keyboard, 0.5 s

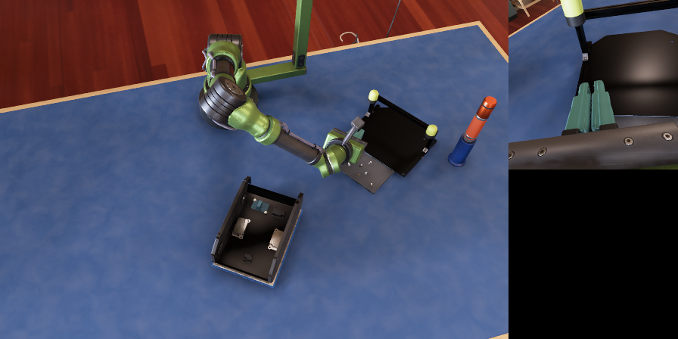R 278 1046 845, 49 44 75, 84 0 -54, 6. Camera 1086, 0 82 57, 100 0 0

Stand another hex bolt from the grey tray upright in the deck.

> f7 x2
